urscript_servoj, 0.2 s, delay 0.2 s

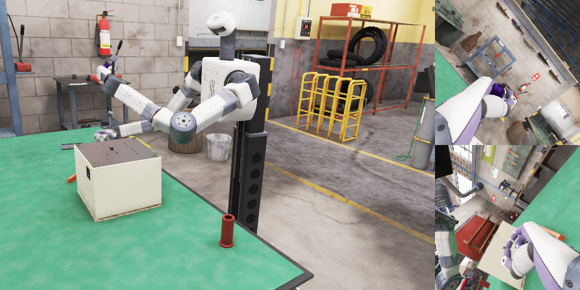R joints 24 26 -26 73 136 -53 -5, 576 -83 161, -25 95 19, 97 26 1, 0, tips 18 40 106, 19 53 107, 6 43 68, -10 42 61, -21 41 55. L joints 65 15 -51 81 132 -45 25, 533 -132 453, -64 -76 7, -76 64 -12, 0, tips 35 -64 103, 20 -37 69, 5 -36 69, -9 -32 64, -22 -30 62. Torso joints 679. Base. Camera 834 1456 655, -44 -84 -32, -89 45 5
servoj([0.4191, 0.4460, -0.4602, 1.2778, 2.3788, -0.9322, -0.0862]) # right
rq_move(255) # right
set_thumb([0.018, 0.040, 0.106]) # right
set_index([0.019, 0.053, 0.107]) # right
set_middle([0.006, 0.043, 0.068]) # right
set_ring([-0.010, 0.042, 0.061]) # right
set_little([-0.021, 0.041, 0.055]) # right
servoj([1.1328, 0.2569, -0.8866, 1.4091, 2.3103, -0.7784, 0.4340]) # left
rq_move(255) # left
set_thumb([0.035, -0.064, 0.103]) # left
set_index([0.020, -0.037, 0.069]) # left
set_middle([0.005, -0.036, 0.069]) # left
set_ring([-0.009, -0.032, 0.064]) # left
set_little([-0.022, -0.030, 0.062]) # left
set_torso([0.679])
set_base([0.000, 0.000, 0.0000])

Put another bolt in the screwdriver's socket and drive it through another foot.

servoj([0.4239, 0.4482, -0.4793, 1.2815, 2.3967, -0.9244, -0.0824]) # right
set_thumb([0.018, 0.041, 0.105]) # right
set_index([0.019, 0.051, 0.106]) # right
set_little([-0.021, 0.040, 0.056]) # right
servoj([1.1368, 0.2590, -0.8887, 1.4112, 2.3080, -0.7780, 0.4365]) # left
set_thumb([0.034, -0.065, 0.102]) # left
set_index([0.021, -0.045, 0.058]) # left
set_middle([0.005, -0.045, 0.058]) # left
set_ring([-0.010, -0.043, 0.053]) # left
set_little([-0.023, -0.041, 0.047]) # left
set_base([0.000, 0.000, -0.0001])
